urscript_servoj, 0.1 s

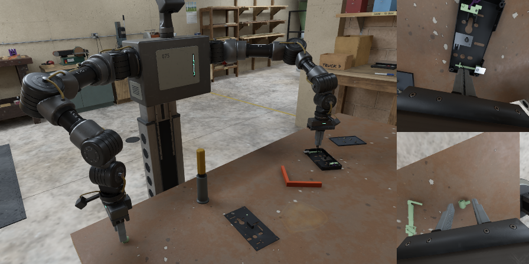R joints 89 56 -121 90 -58 0 -141, 484 -471 43, 0 0 -100, -100 9 0, 42. L joints 92 48 -125 74 -57 11 -95, 545 486 60, 0 -2 -100, -55 -84 2, 1. Torso joints 746. Base. Camera 1142 -629 624, -75 53 -39, 59 80 -5
servoj([1.5548, 0.9739, -2.1120, 1.5702, -1.0180, -0.0077, -2.4569]) # right
rq_move(157) # right
servoj([1.6051, 0.8423, -2.1860, 1.2920, -0.9967, 0.1937, -1.6539]) # left
rq_move(252) # left
set_torso([0.746])
set_base([0.000, 0.000, 0.0000])

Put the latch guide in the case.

servoj([1.5933, 0.8378, -2.1829, 1.2960, -0.9904, 0.1768, -1.6365]) # left
rq_move(246) # left
set_base([0.000, 0.000, -0.0005])
